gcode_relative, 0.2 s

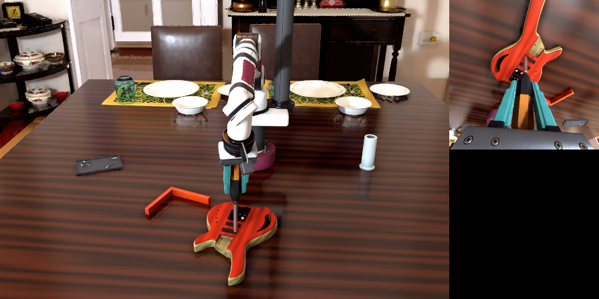R 457 -32 911, -33 -6 -94, 18 -98 0, 28. Camera 1430 4 1467, -90 -6 -42, -6 100 -1

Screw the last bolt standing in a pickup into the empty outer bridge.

G91 G1 X0.0 Y0.0 Z0.0 A0.0 B0.0 C0.0 S17.2
